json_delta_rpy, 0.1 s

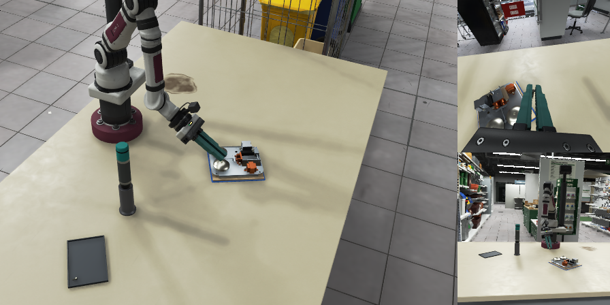R 420 -111 881, 84 1 -54, -10 -98 -18, 6. Camera 786 -1160 1820, -24 73 -64, 93 36 7

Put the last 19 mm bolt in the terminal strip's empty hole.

{"arm": {"position": {"x": 0.8, "y": 14.5, "z": 1.9}, "rotation": {"roll": -0.3, "pitch": -2.3, "yaw": 3.1}, "grip": 0.00}}
